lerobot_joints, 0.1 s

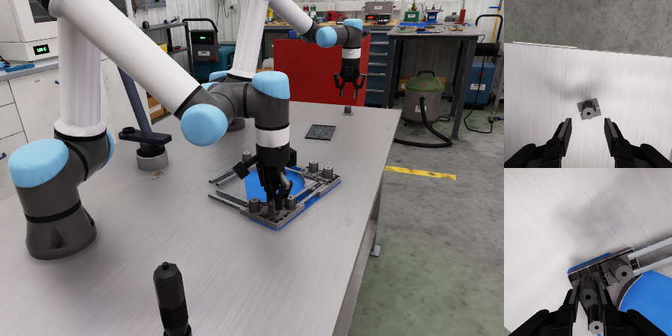R joints 14 14 120 134 89 143, 500 -171 824, 0 1 -100, -78 63 1, 25. L joints -51 15 113 128 90 44, 491 742 851, 1 0 -100, 100 8 1, 46. Camera 791 -895 1283, -39 81 -43, 91 41 -4
{"right_j1.pos": 13.7, "right_j2.pos": 14.1, "right_j3.pos": 119.8, "right_j4.pos": 134.3, "right_j5.pos": 89.3, "right_j6.pos": 142.6, "right_grip.pos": 30, "left_j1.pos": -51.0, "left_j2.pos": 15.1, "left_j3.pos": 113.0, "left_j4.pos": 128.0, "left_j5.pos": 90.1, "left_j6.pos": 43.6, "left_grip.pos": 54}

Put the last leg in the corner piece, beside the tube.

{"right_j1.pos": 13.4, "right_j2.pos": 14.6, "right_j3.pos": 120.5, "right_j4.pos": 135.8, "right_j5.pos": 88.5, "right_j6.pos": 141.9, "right_grip.pos": 17, "left_j1.pos": -50.2, "left_j2.pos": 17.1, "left_j3.pos": 114.4, "left_j4.pos": 131.7, "left_j5.pos": 90.8, "left_j6.pos": 39.0, "left_grip.pos": 54}
